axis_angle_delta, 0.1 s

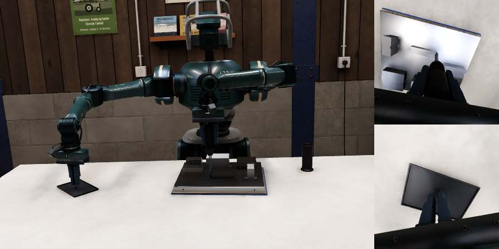R 492 -499 793, 0 1 -100, -20 -98 -1, 6. L 465 -2 925, 0 0 -100, -6 -100 0, 33. Base. Camera 1792 35 1279, -97 -8 -21, -8 100 -5

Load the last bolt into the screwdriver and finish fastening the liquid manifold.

right position: 0.1 0.0 0.0; rotation: 0.00 0.00 1.00 17.0; gripper: 0.8
left position: 0.0 0.0 -0.4; rotation: 0.35 0.84 -0.42 0.3; gripper: 1.5
base: 0.0 0.0 0.0
